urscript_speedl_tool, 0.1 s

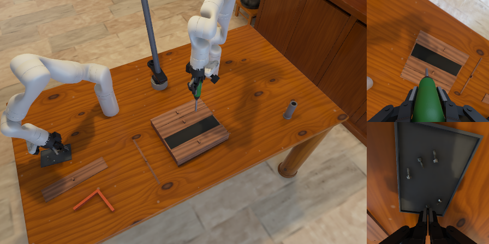R -595 1171 664, 30 94 17, -47 0 88, 2. L 66 891 821, -2 100 -2, -55 -3 -84, 38. Camera 1966, 0 82 58, 100 -1 0

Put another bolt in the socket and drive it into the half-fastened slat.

speedl(in_tool([0.005, -0.006, 0.007, -0.01, -0.04, 0.00]), a=5) # right
rq_move(208) # right
speedl(in_tool([0.000, 0.000, 0.000, 0.00, 0.00, 0.00]), a=5) # left
rq_move(255) # left
